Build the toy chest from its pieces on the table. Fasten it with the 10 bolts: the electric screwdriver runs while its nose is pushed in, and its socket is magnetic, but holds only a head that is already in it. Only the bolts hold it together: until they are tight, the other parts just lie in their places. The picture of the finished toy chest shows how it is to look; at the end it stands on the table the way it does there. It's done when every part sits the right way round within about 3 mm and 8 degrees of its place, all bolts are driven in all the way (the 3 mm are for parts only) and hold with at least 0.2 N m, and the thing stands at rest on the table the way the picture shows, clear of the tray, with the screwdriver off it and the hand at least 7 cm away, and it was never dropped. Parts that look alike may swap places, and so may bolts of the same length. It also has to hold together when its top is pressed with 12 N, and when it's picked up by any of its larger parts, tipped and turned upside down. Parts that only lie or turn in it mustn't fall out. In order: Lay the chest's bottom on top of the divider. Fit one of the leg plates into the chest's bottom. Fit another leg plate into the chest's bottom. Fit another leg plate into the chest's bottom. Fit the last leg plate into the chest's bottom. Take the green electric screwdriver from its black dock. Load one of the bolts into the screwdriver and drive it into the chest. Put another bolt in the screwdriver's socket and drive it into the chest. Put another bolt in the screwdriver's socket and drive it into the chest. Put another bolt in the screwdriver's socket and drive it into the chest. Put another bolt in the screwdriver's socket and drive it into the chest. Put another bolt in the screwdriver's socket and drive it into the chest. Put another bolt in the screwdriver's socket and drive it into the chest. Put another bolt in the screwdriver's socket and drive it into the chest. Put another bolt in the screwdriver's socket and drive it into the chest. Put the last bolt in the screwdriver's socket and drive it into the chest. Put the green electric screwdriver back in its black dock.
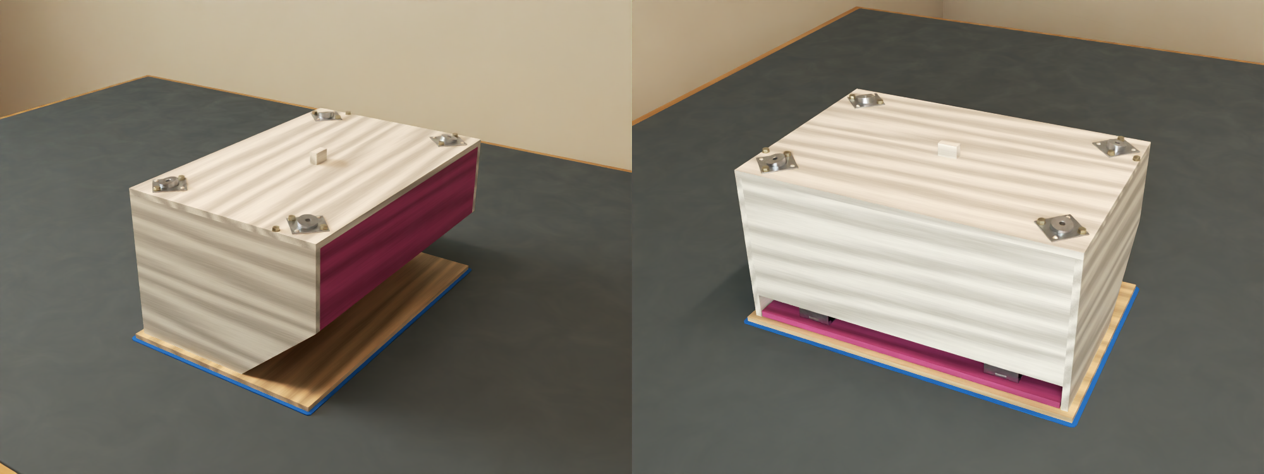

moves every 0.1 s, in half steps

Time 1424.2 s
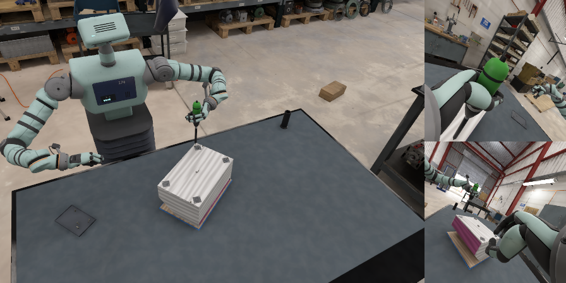C543 R403711440553577535583445495004t515528590i515552591m506537562e307719463 L485697494407523471470500595000t512466603i517462603m504463601e515706601

L528518505512490510500
L514520504
L504516502504498502500
L500510502
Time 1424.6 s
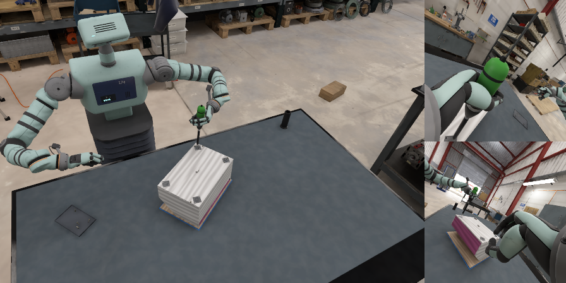C543 R403711440553577535583445495004t515528590i515552591m506537562e307719463 L488701494407520469467494594000t512466603i517462603m504463601e514707603

L500504502
L498498502500500498500
hold
hold
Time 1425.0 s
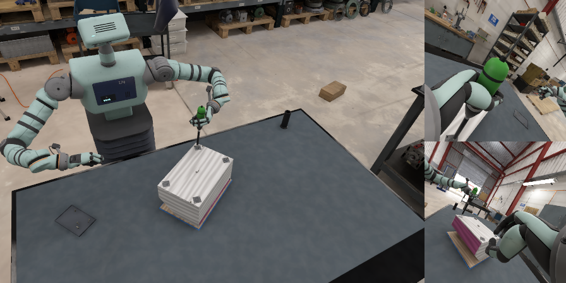C543 R403711440553577535583445495004t515528590i515552591m506537562e307719463 L489702494407520469467494594000t512466603i517462603m504463601e513707604

L498496502i498518489
hold
hold
hold
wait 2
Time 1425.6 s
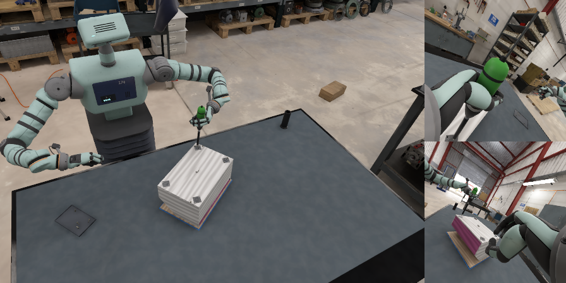C543 R403711440553577535583445495004t515528590i515552591m506537562e307719463 L489702494407520469467494594000t512465603i517461603m504463601e513707604

hold
hold
hold
hold
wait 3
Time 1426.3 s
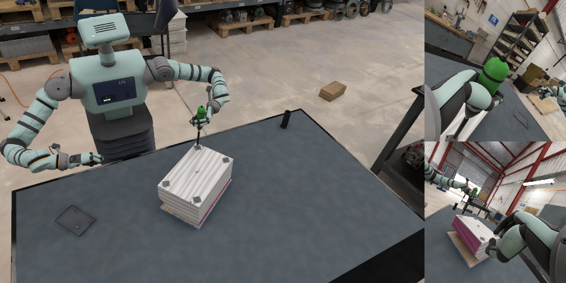C543 R403711440553577535583445495004t515528590i515552591m506537562e307719463 L489702494407520469467494594000t512465603i517461603m504463601e513707604

hold
hold
hold
hold
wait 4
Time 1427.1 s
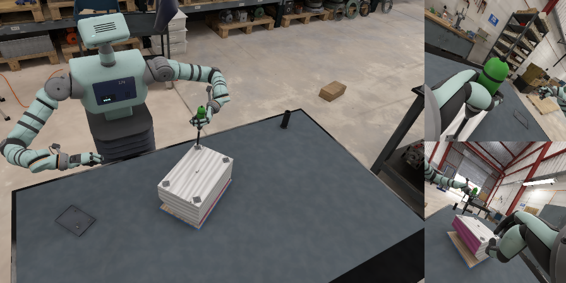C543 R403711440553577535583445495004t515528590i515552591m506537562e307719463 L489702494407520469467494594000t512465603i517461603m504463601e513707604

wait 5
Lt508481491
hold
hold
hold
hold
Lt507481492
hold
hold
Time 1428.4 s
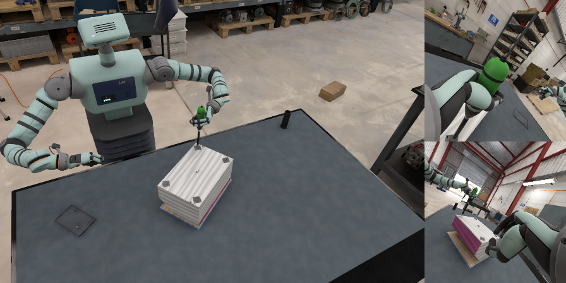C543 R403711440553577535583445495004t515528590i515552591m506537562e307719463 L489702494407520469467494594000t512465603i517461603m504463601e513707604

hold
Lt508480491
hold
hold
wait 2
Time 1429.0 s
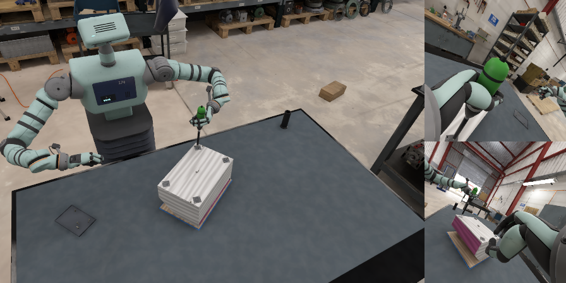C543 R403711440553577535583445495004t515528590i515552591m506537562e307719463 L489702494407520469467494594000t512466603i517461603m504463601e513707604

hold
hold
hold
hold
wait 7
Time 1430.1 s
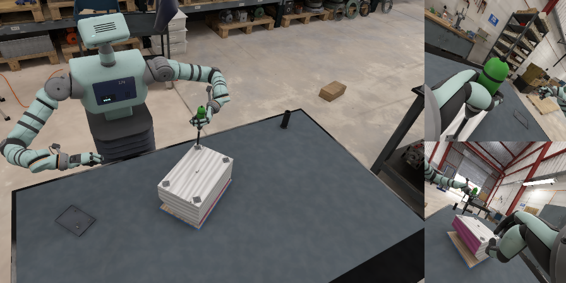C543 R403711440553577535583445495004t515528590i515552591m506537562e307719463 L489702494407520469467494594000t512466603i517461603m504463601e513707604

hold
hold
hold
hold
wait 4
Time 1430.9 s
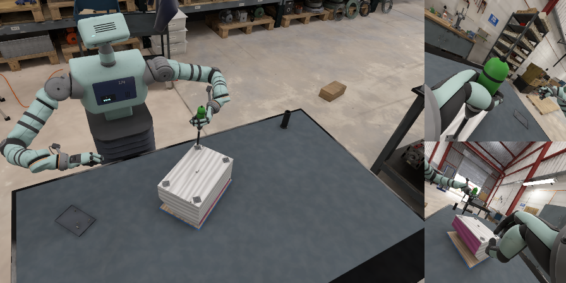C543 R403711440553577535583445495004t515528590i515552591m506537562e307719463 L489702494407520469467494594000t512466603i517461603m504463601e513707604

hold
hold
hold
hold
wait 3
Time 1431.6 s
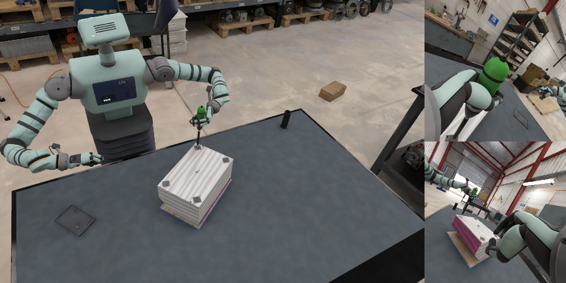C543 R403711440553577535583445495004t515528590i515552591m506537562e307719463 L489702494407520469467494594000t512466603i517461603m504463601e513707604

hold
hold
hold
hold
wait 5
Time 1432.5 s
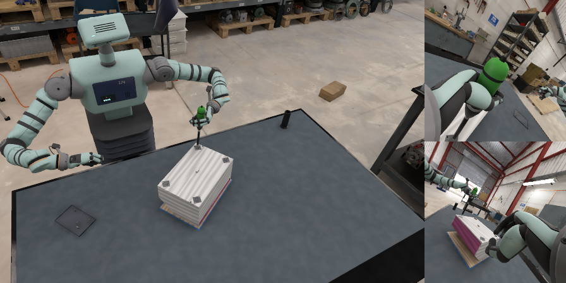C543 R403711440553577535583445495004t515528590i515552591m506537562e307719463 L489702494407520469467494594000t512466603i517461603m504463601e513707604

hold
hold
hold
hold
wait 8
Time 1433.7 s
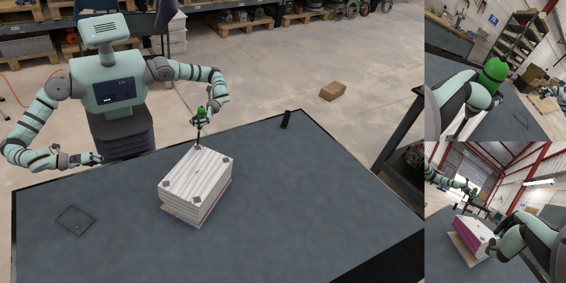C543 R403711440553577535583445495004t515528590i515552591m506537562e307719463 L489702494407520469467494594000t512466603i517461603m504463601e513707604

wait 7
Lt509480491
hold
hold
hold
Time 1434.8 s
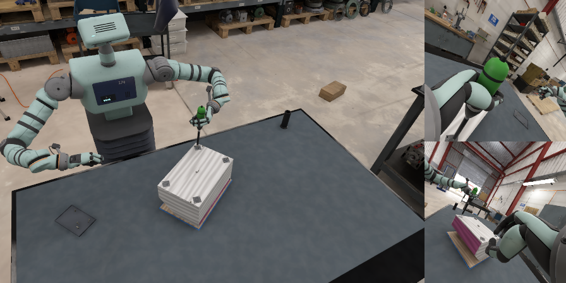C543 R403711440553577535583445495004t515528590i515552591m506537562e307719463 L489702494407520469467494594000t512466603i517461603m504463601e513707604

hold
hold
hold
hold
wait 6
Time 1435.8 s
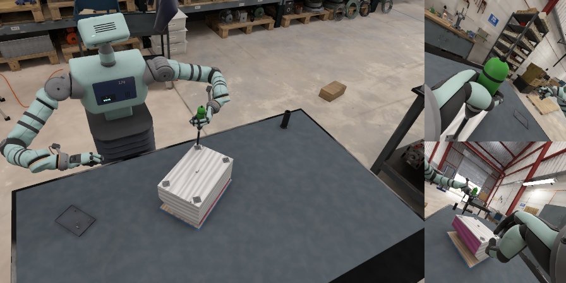C543 R403711440553577535583445495004t515528590i515552591m506537562e307719463 L489702494407520469467494594000t512466603i517461603m504463601e513707604

hold
hold
hold
hold
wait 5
